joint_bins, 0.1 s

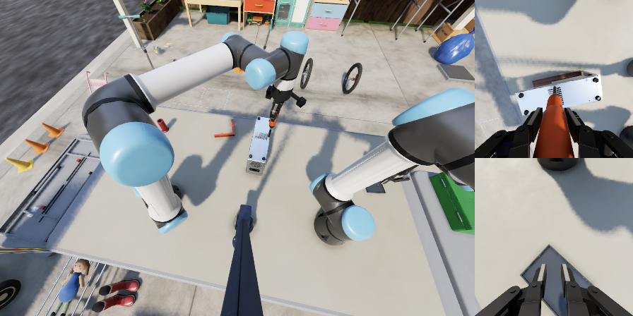R joints -57 7 121 104 99 -15, 335 -667 87, -34 25 -90, 64 77 -3, 22. L joints 40 13 78 92 90 -66, 428 -62 334, 0 -1 -100, -96 26 -1, 42. Camera -95 12 846, 48 9 -87, 18 -98 0

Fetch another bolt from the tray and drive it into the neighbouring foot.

126 133 128 134 128 123 67 128 128 128 128 128 128 97
